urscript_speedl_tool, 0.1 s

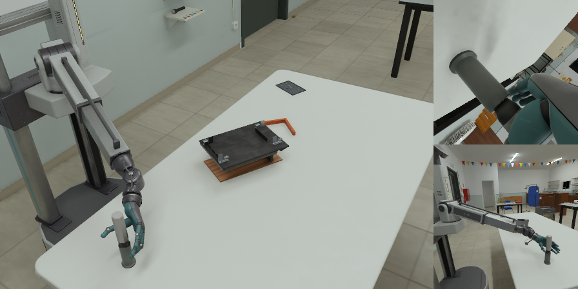R -352 994 900, -56 17 -81, 80 35 -48, 93, tips 15 -10 122, 21 103 119, 4 105 123, -12 106 119, -28 102 98. Base. Camera 1103, -3 57 82, 100 4 0

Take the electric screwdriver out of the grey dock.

speedl(in_tool([-0.008, -0.009, 0.072, 0.00, 0.00, 0.00]), a=5)
rq_move(0)
set_thumb([0.000, 0.000, 0.000])
set_index([0.000, 0.000, 0.000])
set_middle([0.000, 0.000, 0.000])
set_ring([0.000, 0.000, 0.000])
set_little([0.000, 0.000, 0.000])
set_base([0.000, 0.000, 0.00])
